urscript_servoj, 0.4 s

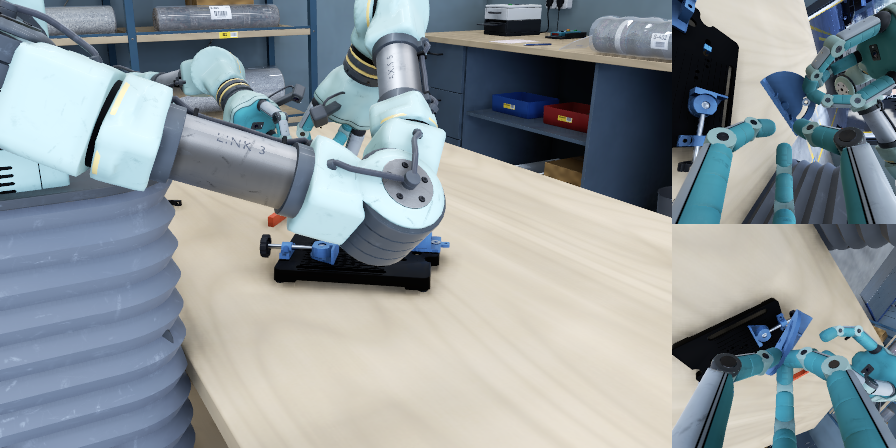R joints 64 19 -42 103 -140 135 110, 447 -17 199, -18 47 -86, -5 87 49, 0, tips 0 -11 144, 5 4 143, -5 4 143. L joints 52 53 -55 125 -96 54 -35, 419 60 184, 11 -88 -46, 17 -44 88, 23, tips 0 20 147, 17 -9 146, -17 -10 146. Torso joints 303. Base. Camera 47 -841 438, 43 84 -34, 89 -46 -1
servoj([1.1176, 0.3336, -0.7376, 1.7961, -2.4461, 2.3599, 1.9134]) # right
rq_move(255) # right
set_thumb([0.000, -0.011, 0.144]) # right
set_index([0.005, 0.004, 0.143]) # right
set_middle([-0.005, 0.004, 0.143]) # right
servoj([0.9105, 0.9313, -0.9635, 2.1791, -1.6697, 0.9363, -0.6173]) # left
rq_move(214) # left
set_thumb([0.000, 0.020, 0.147]) # left
set_index([0.017, -0.009, 0.146]) # left
set_middle([-0.017, -0.010, 0.146]) # left
set_torso([0.303])
set_base([0.000, 0.000, 0.0000])

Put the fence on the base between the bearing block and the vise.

servoj([1.1182, 0.3344, -0.7373, 1.7955, -2.4448, 2.3591, 1.9107]) # right
rq_move(222) # right
set_thumb([0.000, 0.010, 0.131]) # right
set_index([-0.017, -0.011, 0.123]) # right
set_middle([0.018, -0.010, 0.123]) # right
servoj([0.9128, 0.9145, -0.9718, 2.1714, -1.6767, 0.9392, -0.6178]) # left
rq_move(213) # left
set_thumb([0.000, 0.019, 0.147]) # left
set_index([0.017, -0.010, 0.146]) # left
set_middle([-0.017, -0.010, 0.147]) # left
